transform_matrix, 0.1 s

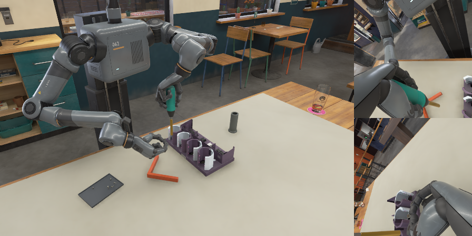R 476 -132 145, 13 98 -14, 84 -19 -51, 0, tips 17 38 107, 24 50 108, 6 44 68, -13 41 60. L 462 -76 291, 14 -1 -99, 82 56 11, 28, tips 17 -26 123, 26 -71 124, 6 -69 124, -14 -43 56. Base. Camera 1042 -695 731, -57 64 -51, 75 66 -1
right matrix: 0.527 0.839 0.135 0.476 0.052 -0.190 0.980 -0.132 0.848 -0.509 -0.143 0.145; gripper: 0.000; thumb: 0.017 0.038 0.107; index: 0.024 0.050 0.108; middle: 0.006 0.044 0.068; ring: -0.013 0.041 0.060
left matrix: -0.551 0.823 0.136 0.462 0.830 0.558 -0.013 -0.076 -0.086 0.106 -0.991 0.291; gripper: 0.028; thumb: 0.017 -0.026 0.123; index: 0.026 -0.071 0.124; middle: 0.006 -0.069 0.124; ring: -0.014 -0.043 0.056
base: 0.000 0.000 0.000

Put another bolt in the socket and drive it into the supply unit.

right matrix: 0.523 0.851 0.040 0.466 -0.011 -0.040 0.999 -0.121 0.852 -0.523 -0.011 0.120; thumb: 0.018 0.040 0.106; index: 0.024 0.049 0.107; ring: -0.013 0.041 0.061
left matrix: -0.551 0.823 0.135 0.462 0.830 0.558 -0.013 -0.076 -0.086 0.105 -0.991 0.292; gripper: 0.012; thumb: 0.019 -0.052 0.114; index: 0.027 -0.057 0.121; middle: 0.005 -0.058 0.120; ring: -0.013 -0.042 0.057
